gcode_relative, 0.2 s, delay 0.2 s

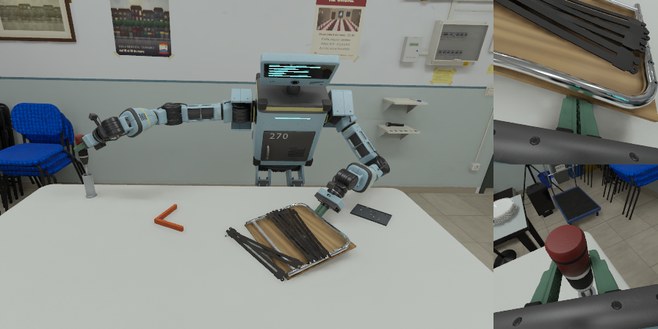R 322 -938 237, -25 -83 -50, -96 28 0, 37. L 535 50 21, 35 -65 -68, -87 -49 2, 2. Base. Camera 1504 -263 654, -92 3 -38, 3 100 2

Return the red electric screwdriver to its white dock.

T1 G91 G1 X0.3 Y-0.4 Z-4.5 A0.0 B0.0 C0.0 S0.0
T2 G91 G1 X0.0 Y0.0 Z0.0 A0.0 B0.0 C0.0 S0.0
